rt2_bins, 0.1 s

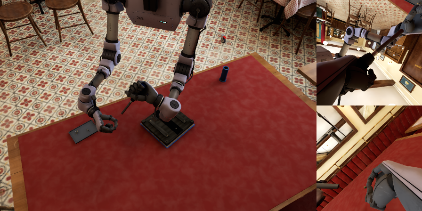R 526 -45 180, -19 96 -22, 98 18 -6, 0, tips 15 40 107, 21 50 109, 5 44 71, -11 41 63, -27 39 56. L 466 2 400, 48 -66 58, 73 67 15, 0, tips 35 -64 103, 21 -39 66, 5 -38 67, -11 -33 62, -26 -31 59. Base. Camera 1147 357 1205, -61 -19 -77, -29 96 0

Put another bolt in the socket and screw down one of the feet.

0 128 129 128 127 127 127 255 128 128 128 128 128 128 128 128 128 128 128 128 128 128 128 126 123 123 138 122 130 255 128 128 128 128 128 128 128 128 128 128 128 128 128 128 128 128 128 128
